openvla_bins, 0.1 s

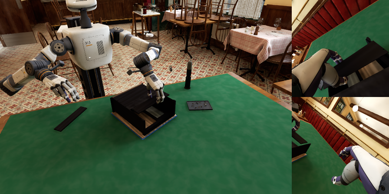R -335 8 772, 45 85 26, 68 -14 -72, 69, tips 15 5 124, 24 89 125, 6 89 125, -10 40 66, -21 39 59. L 50 12 947, 7 83 55, -67 -37 65, 48, tips 15 -14 124, 24 -77 125, 6 -77 125, -10 -43 56, -22 -42 51. Base. Camera 1441, -4 -83 -55

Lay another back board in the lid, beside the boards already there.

128 128 128 128 128 128 184 128 128 128 128 128 128 128 128 128 128 128 128 128 128 128 128 128 128 128 128 128 87 128 128 128 128 128 128 128 128 128 128 128 128 128 128 128 128 128 128
